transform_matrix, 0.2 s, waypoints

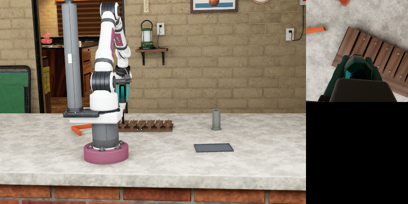R 440 14 146, 28 10 -95, 34 -94 0, 33. Camera -1460 -347 487, 98 11 -18, 11 -99 -2
matrix: 0.897 0.340 0.284 0.440 0.324 -0.940 0.102 0.014 0.301 0.000 -0.953 0.146; gripper: 0.033

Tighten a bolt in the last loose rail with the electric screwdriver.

matrix: 0.898 0.340 0.279 0.440 0.326 -0.940 0.098 0.013 0.296 0.003 -0.955 0.142; gripper: 0.000
